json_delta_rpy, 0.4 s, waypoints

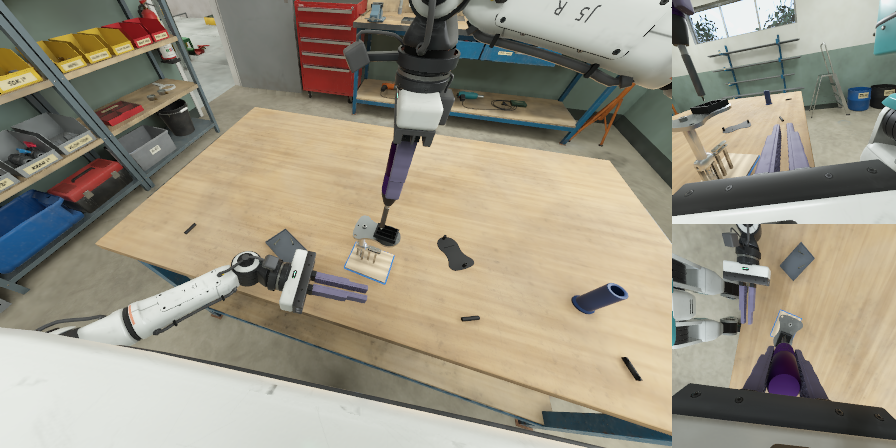R 475 -37 306, 0 0 -100, 100 0 0, 37. L 342 -9 99, 0 -99 -13, -100 0 0, 11. Base. Head 10 51. Camera 145 13 583, 61 11 -78, 17 -98 0

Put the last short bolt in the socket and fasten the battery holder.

{"right": {"position": {"x": 4.0, "y": -0.5, "z": -1.9}, "rotation": {"roll": 0.0, "pitch": -0.3, "yaw": 0.0}, "grip": 0.00}, "left": {"position": {"x": -0.2, "y": 0.1, "z": 0.2}, "rotation": {"roll": -0.2, "pitch": -0.1, "yaw": 0.0}}, "head": {"pan": -0.1, "tilt": 0.0}}
